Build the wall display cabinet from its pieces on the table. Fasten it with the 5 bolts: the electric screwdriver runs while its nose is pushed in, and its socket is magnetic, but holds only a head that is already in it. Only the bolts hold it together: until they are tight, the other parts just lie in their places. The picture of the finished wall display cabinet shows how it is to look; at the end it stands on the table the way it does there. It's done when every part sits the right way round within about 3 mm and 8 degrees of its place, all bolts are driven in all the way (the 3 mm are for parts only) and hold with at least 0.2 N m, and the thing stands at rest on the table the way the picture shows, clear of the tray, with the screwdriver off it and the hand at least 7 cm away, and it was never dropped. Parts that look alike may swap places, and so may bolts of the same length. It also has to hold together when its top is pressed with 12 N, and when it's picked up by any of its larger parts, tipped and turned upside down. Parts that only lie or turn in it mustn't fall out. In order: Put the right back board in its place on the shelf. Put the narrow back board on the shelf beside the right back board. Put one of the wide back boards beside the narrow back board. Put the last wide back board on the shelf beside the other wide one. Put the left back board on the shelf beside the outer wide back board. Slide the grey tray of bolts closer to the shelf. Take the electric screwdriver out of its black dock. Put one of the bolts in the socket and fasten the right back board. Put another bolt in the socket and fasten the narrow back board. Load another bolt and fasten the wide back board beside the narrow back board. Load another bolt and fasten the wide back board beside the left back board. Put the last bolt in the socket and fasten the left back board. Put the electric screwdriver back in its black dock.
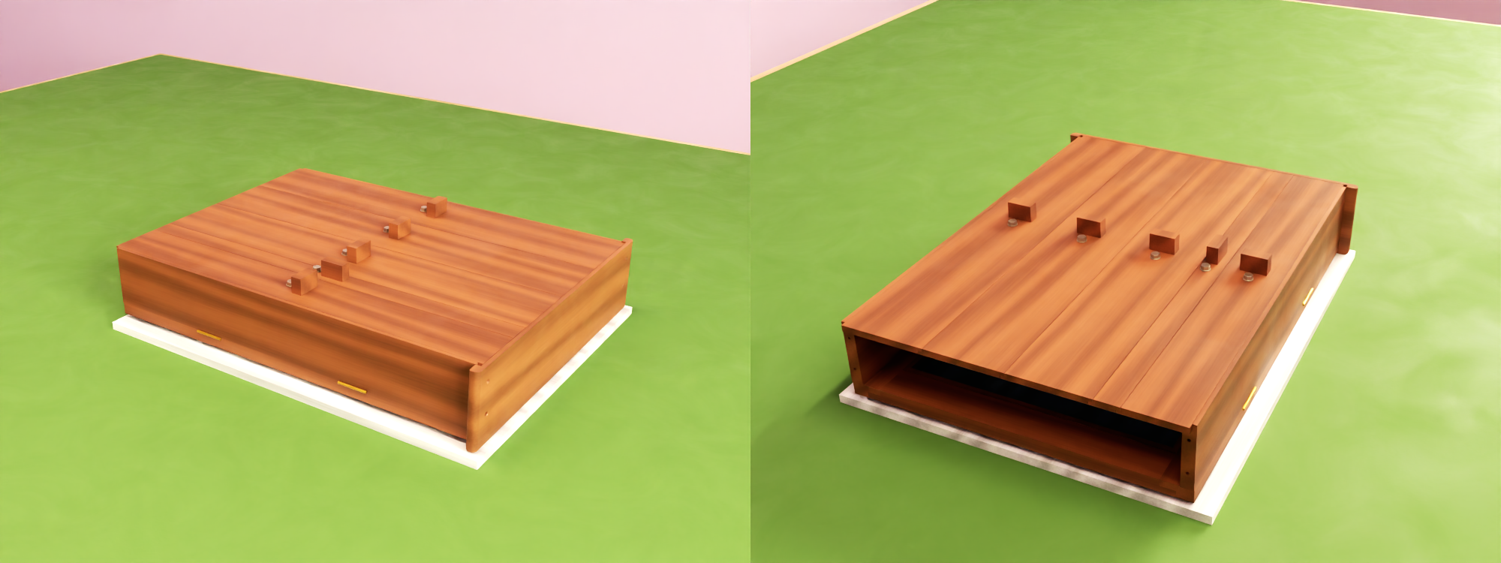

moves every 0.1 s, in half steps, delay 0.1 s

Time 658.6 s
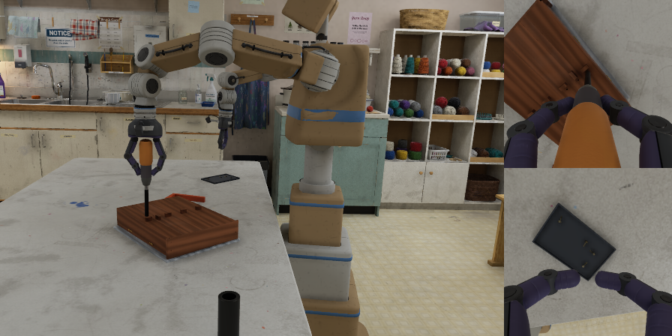C513 R470590742494600501519500598014t500484630i500515631e518504761 L426574555500600499400499494023t500520646i500480645e479487541

hold
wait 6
L504494499
L504492499
hold
L504492501
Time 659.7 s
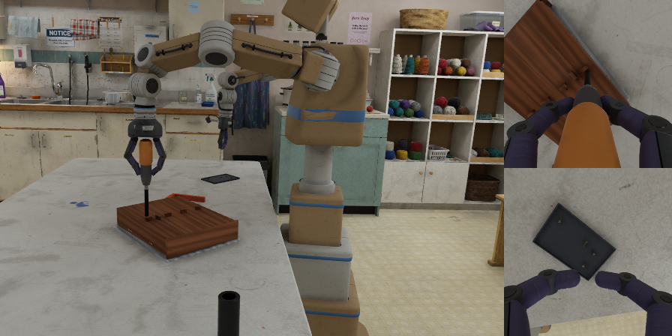C513 R470590741493600501519500598014t500484630i500515631e518504761 L426574555499600499400499494023t500520646i500480645e479487541

hold
L504496499
L504500499
L504502499
L504502499
